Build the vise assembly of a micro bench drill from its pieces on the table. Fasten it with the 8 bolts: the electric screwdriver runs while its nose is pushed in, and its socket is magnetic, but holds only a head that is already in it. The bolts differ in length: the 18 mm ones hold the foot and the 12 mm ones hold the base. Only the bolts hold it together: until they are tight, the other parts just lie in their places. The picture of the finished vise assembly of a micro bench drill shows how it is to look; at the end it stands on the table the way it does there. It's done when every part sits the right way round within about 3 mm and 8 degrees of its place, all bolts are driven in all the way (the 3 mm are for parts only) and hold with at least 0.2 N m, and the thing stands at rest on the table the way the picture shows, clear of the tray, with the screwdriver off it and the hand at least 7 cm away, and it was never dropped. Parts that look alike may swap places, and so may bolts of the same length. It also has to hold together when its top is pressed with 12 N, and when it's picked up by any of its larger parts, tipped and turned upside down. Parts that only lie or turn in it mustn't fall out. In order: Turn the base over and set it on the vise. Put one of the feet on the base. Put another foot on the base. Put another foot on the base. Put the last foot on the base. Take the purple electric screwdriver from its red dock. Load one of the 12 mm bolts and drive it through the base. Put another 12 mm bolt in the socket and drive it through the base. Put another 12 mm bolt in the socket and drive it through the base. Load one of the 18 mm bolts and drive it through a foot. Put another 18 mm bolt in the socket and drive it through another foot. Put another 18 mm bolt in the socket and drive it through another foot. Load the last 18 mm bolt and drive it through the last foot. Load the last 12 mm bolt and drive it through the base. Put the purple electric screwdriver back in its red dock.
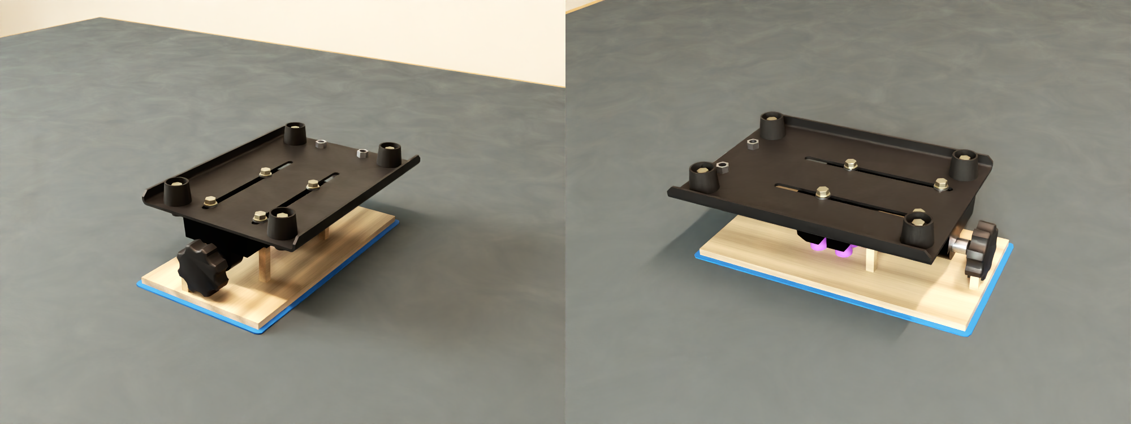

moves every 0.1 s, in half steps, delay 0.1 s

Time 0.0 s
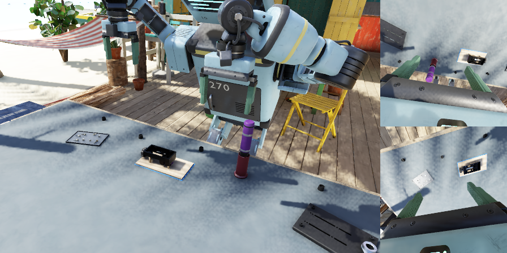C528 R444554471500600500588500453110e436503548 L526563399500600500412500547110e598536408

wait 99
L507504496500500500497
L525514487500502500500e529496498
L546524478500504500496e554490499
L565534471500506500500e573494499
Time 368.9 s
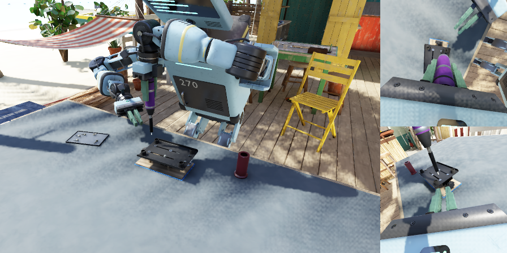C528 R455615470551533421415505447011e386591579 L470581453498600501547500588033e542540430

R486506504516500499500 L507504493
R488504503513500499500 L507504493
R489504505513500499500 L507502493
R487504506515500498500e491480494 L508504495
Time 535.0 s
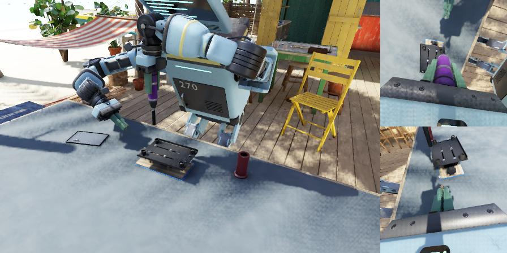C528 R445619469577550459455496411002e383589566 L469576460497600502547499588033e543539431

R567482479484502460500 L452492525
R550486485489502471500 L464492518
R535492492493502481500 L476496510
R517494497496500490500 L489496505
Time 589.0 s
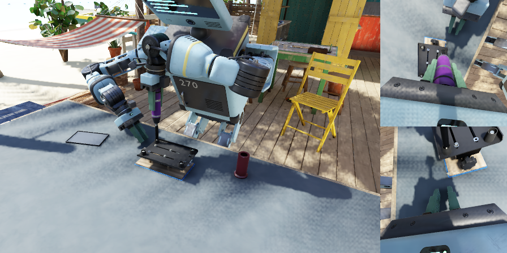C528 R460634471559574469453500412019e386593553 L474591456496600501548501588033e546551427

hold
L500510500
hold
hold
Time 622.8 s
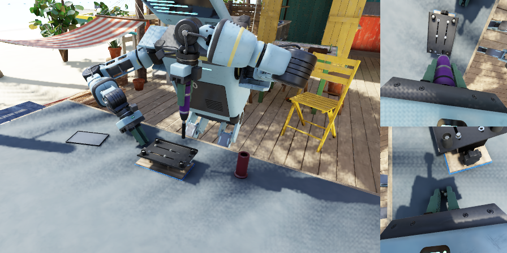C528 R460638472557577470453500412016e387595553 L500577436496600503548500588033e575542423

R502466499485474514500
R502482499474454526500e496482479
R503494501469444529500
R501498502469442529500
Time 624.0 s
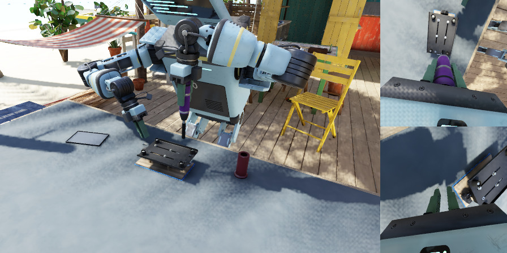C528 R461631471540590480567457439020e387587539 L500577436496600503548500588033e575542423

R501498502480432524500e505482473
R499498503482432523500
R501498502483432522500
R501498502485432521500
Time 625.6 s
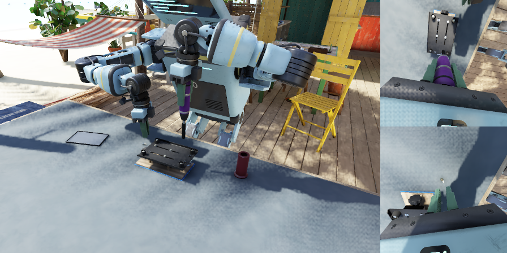C528 R461629472508600499509500600013e395575518 L500577436496600503548500588033e575542423

R501526502501478502500
R500528500500492500500
R497518499
R500506500
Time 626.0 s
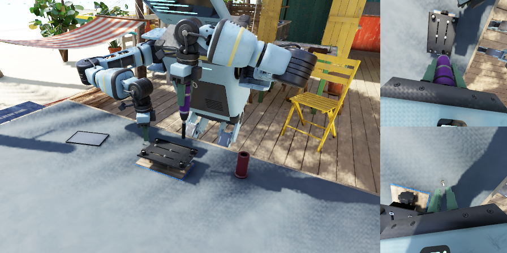C528 R461634472505600500489500599013e396577517 L500577436496600503548500588033e575542423

hold
hold
hold
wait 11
R499504503500504500500
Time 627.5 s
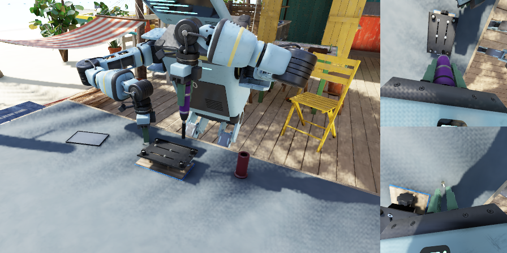C528 R461635472505600500489500599013e396578517 L500577436496600503548500588033e575542423

R499508503500508500500
R499510503500506500500
R500512500
R500512500
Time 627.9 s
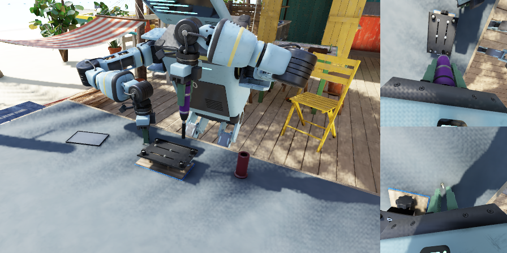C528 R461637472505600500493500600013e396579517 L500577436496600503548500588033e575542423

R500510500
R500508500
R500506500
R500504500
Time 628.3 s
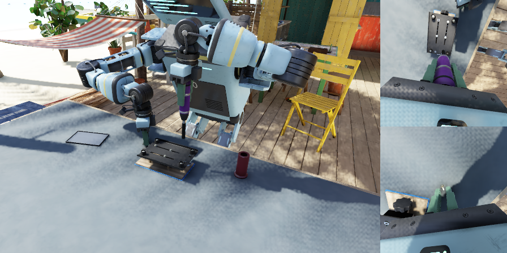C528 R461639472505600500493500600013e396580517 L500577436496600503548500588033e575542423

R501504502
R501504502
R500504500e499494498
R500504500
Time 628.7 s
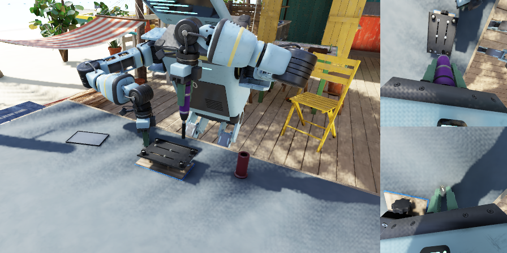C528 R461640472505600500493500600013e396581518 L500577436496600503548500588033e575542423

R500504500
R500500500
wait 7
R500500500500500500486
hold
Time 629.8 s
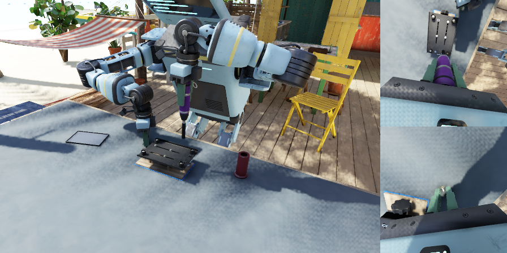C528 R461640472505600500493500600013e396580517 L500577436496600503548500588033e575542423

hold
hold
hold
hold
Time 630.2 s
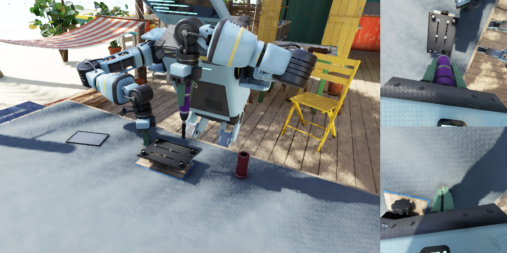C528 R461640472505600500493500600002e396580517 L500577436496600503548500588033e575542423

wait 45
R500486500 L493494504
R500464500 L479488516
R501454497492488495500 L466488524
R500458496480466491500 L459494528
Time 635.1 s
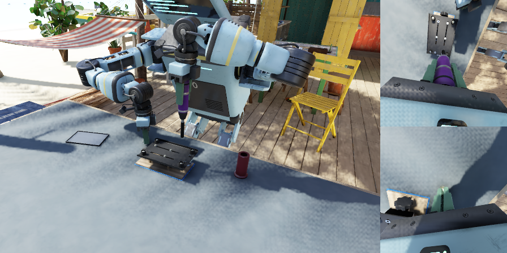C528 R461636472505600500493500600002e396578517 L498576438496600503548500588033e573541424

R497468492468450490500 L456498532
R499478491462444488500 L456496532
R499486491459442491500 L456496532
R499486491455442495500 L456498532e454486513
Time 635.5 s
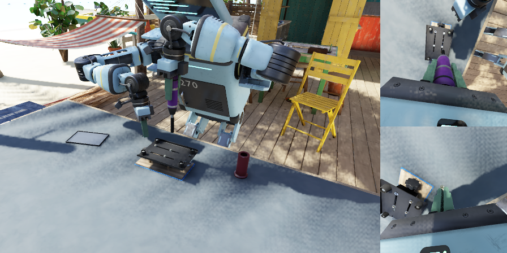C528 R461629471515597482462522590002e390576526 L488575444496600503548500588033e563540425

R499484491452444499500 L456498532
R499482491452446502500 L455498530
R499484491449448506500e480500562 L454498532
R497484492447450510500 L454498532500498500500
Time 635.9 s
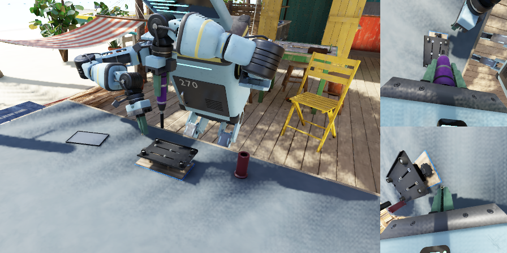C528 R461626469529587459430548553002e385577539 L478575451496600503548500588033e552538428

R497482492445452514500 L456498532
R497482492444456516500 L456498532
R497482495443460519500 L456498532e456490523
R497480495442462520500 L456498532
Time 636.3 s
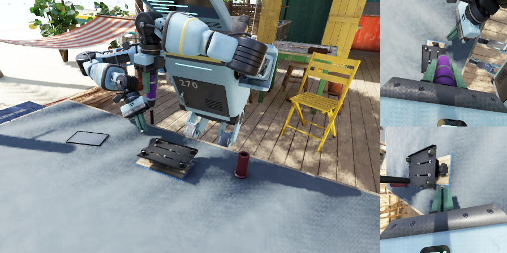C528 R461622467540569439414552502002e382578552 L468575458496600502547500588033e541537432

R497480495441466523500 L459498528
R497482495442472525500 L466500524
R497484495447478521500 L479498516
R495486496455482519500
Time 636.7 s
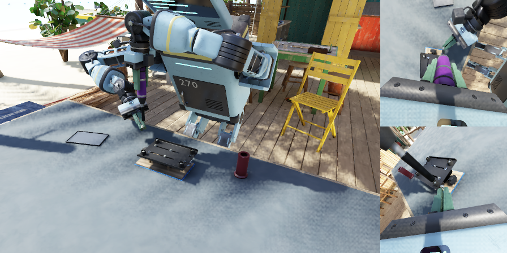C528 R460618466547546425412528461002e382580563 L460575465496600503547500588033e532536437

R498488497463488516500
R498490497472492513500 L500498500
R497494499482496509500
hold
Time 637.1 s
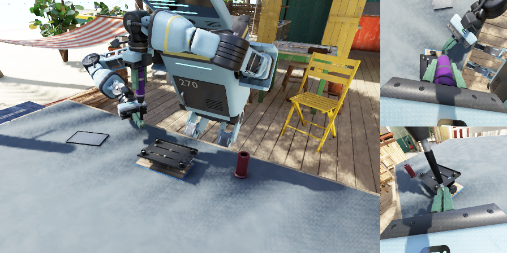C528 R459615465551530419415503448002e383585568 L459575466496600503547500588033e531536438

hold
hold
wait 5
R500498500
hold
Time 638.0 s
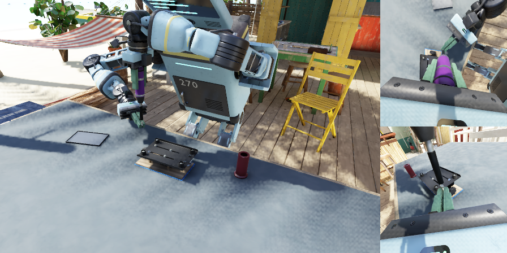C528 R459615465551528419415500447002e383586569 L458575466496600503547500588033e531536438

R500500500
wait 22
L500500500
L502504499
L502508499
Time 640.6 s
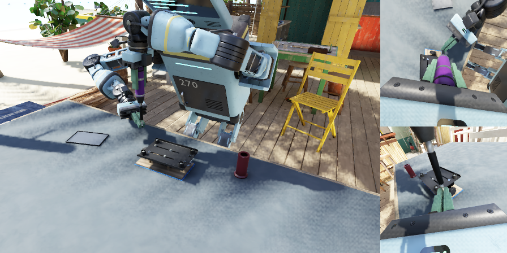C528 R459614465551528419415500447002e383586569 L458575466496600503547500588033e531536438

L500508500
L500506500
L500504500
L500504500
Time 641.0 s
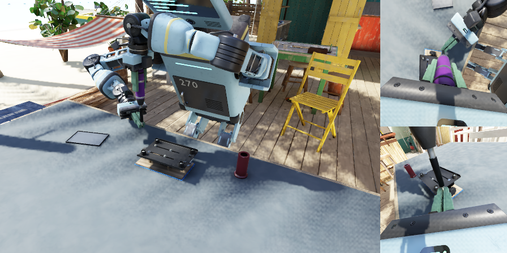C528 R459615465551528419415500447002e383586569 L459577465496600503547500588033e532537437

L500504500
L500506500
L501508502
L501508502
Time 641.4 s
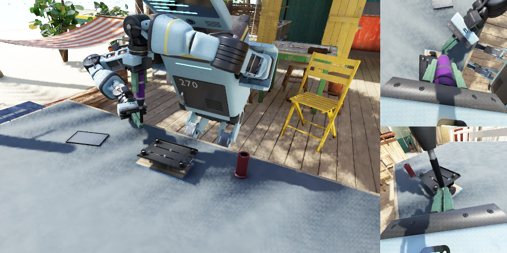C528 R459615465551529419415500447002e383585569 L458578465496600503547500588033e531538437

L500508500
L500508500
L500508500500500500500
hold
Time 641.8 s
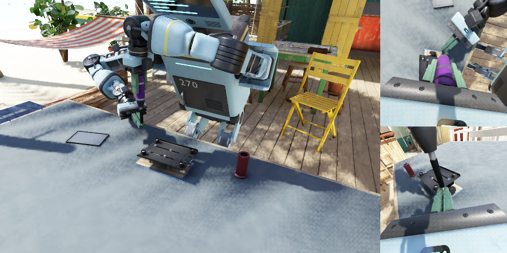C528 R459615465550529419415500447002e383585569 L459579465496600502547500588033e531538437

L501504502
hold
hold
hold
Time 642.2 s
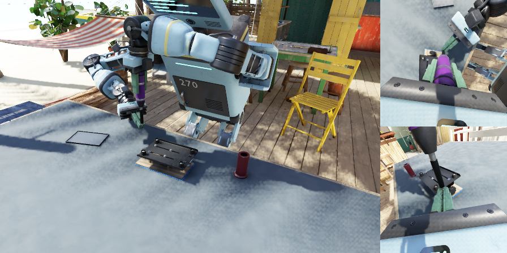C528 R459615465551529419415500447002e383585569 L459579465496600502547500588033e532538437

hold
hold
hold
hold
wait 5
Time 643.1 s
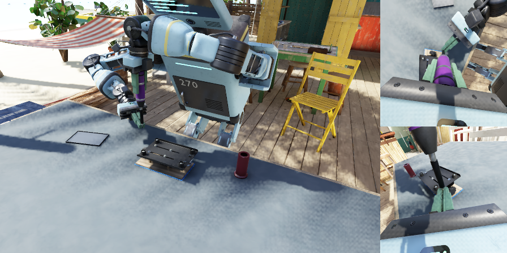C528 R459615465551529419415500447002e383585569 L459579465496600502547500588033e532538437

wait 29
R500498500497500499514
R500498500497500499508
L498502501
L500496500
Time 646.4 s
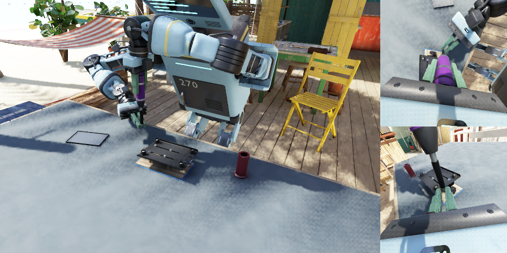C528 R459615465551528419415500447010e383586569 L459580465496600502547500588033e532538437

Le503492501
L501496502
hold
L500496500
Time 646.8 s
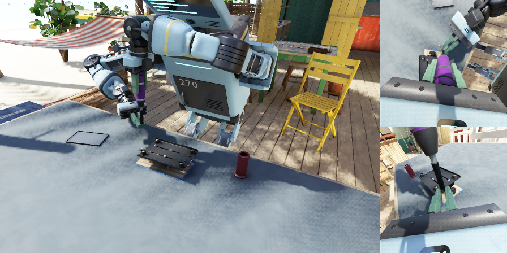C528 R459614465551528418415500447010e383586569 L459579465496600502547500588033e532537437

hold
L508494486
L519492467
R492500514503500498500 L527498445
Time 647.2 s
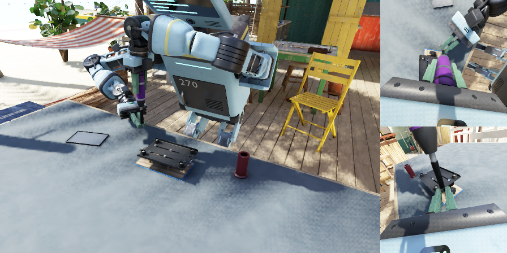C528 R459615465551528418415500447010e383586569 L459579464496600502547500588033e533537436

R481500531504502495500 L531508429
R481500526509506487500 L530516424
R489500512518508479500 L527520426e540514477
R494500502522510474500 L521524440500500500500
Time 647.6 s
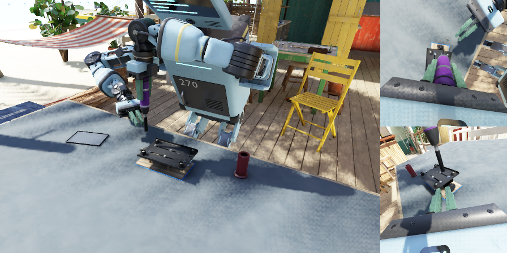C528 R456615470550529418414506449010e383583575 L466580450496600502547500588033e541540431

R494500499521512473500 L514528455
R496502500521512473500 L508530476
R496498500521510473500 L503526493
R496498500521512473500 L500516500
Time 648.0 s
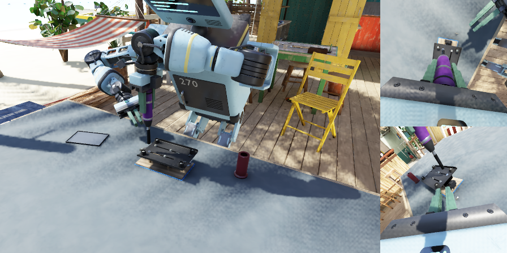C528 R455615470550532419414531459010e383582575 L469587440496600503547500588033e547544428

R494500502522512474500
R495500503522512474500
R496500500522514474500
R497500502521514473500
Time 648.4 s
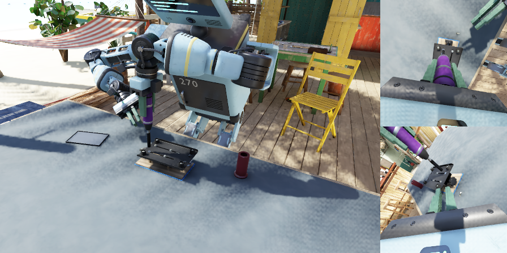C528 R454615470549535420420554474010e383580576 L469589440496600502547500588033e547545427

R497500502521512473500
R496500500522512474500
R496498500522514474500
R496498500521514473500
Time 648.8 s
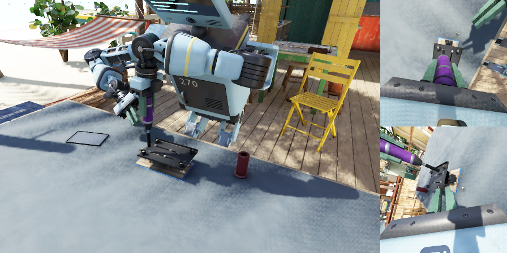C528 R453615470549538421431572492010e383580576 L469589440496600502547500588033e547545427

R494500502521514473500
R494500502522516474500
R496500500522516474500
R497500499520514476500
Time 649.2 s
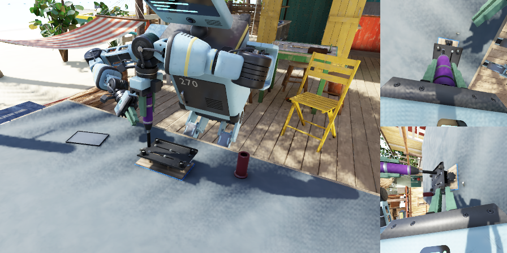C528 R451615470548541422447584512010e383580576 L469589440496600502547500588033e547545427

R496500500520514476500
R494498502520516476500
R494500502520516476500
R497500502522516474500
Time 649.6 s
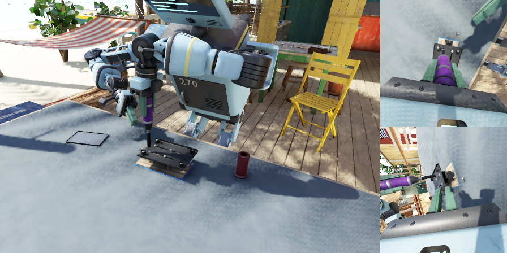C528 R450614470547544423467589531010e383580577 L469589440496600503547500588033e547545427

R496500500521516473500
R496500500520516476500
R494500502520518476500
R497498502520518476500
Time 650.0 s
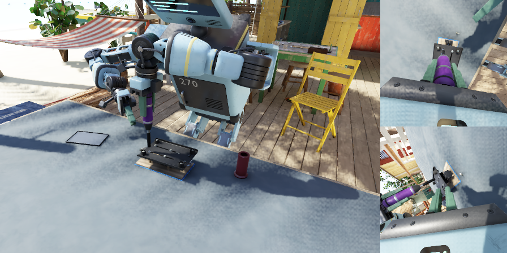C528 R449615471546547425489587548010e383580577 L469589440496600502547500588033e547545427

R497500502520518476500
R496500500520518476500
R494500502520518476500
R496500500520518476500
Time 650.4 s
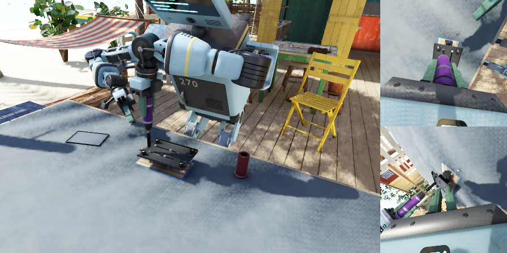C528 R448614471545550426513579560010e383580577 L469589440496600502547500588033e547545427

R496500500518518477500
R496500500518518477500
R494498502520518476500
R494498502520518476500
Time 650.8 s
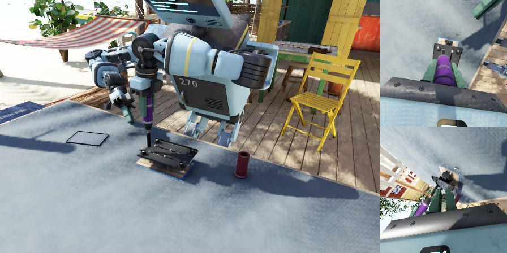C528 R447614471544552427535565568010e383580577 L469589440496600503547500588033e547545427

R496500500518520477500
R496500500518520477500
R497500502520520476500
R495500503521520477500
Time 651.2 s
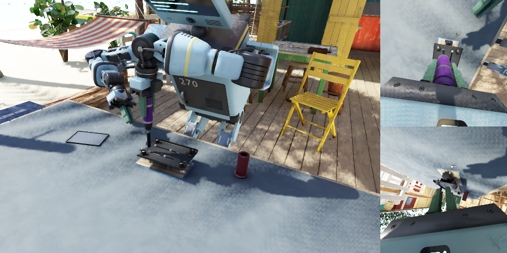C528 R446614471544555429556546569010e383581577 L469589440496600503547500588033e547545427

R496498500519520478500
R496498500518520477500
R494500502518520477500
R494500502519520478500
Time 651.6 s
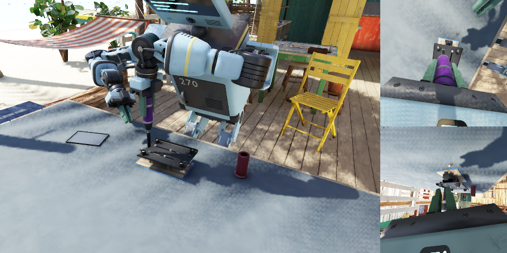C528 R445614472543558431573524565010e383581577 L469589440496600503547500588033e547545427

R497500502519522478500
R496500500518522477500
R496500500518522477500
R494500502519522478500
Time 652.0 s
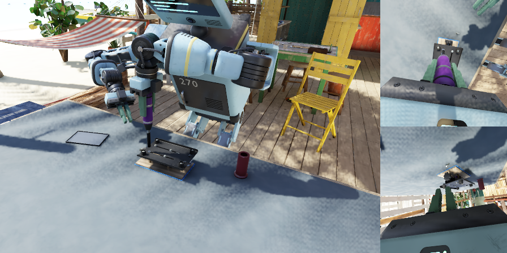C528 R444614472542560432585501553010e383581576 L469589440496600503547500588033e547545427

R497498502518522479500e495494496
R496498500518522479500 Le503498501
R494498502518522479500
R494498502517522478500 L500496500
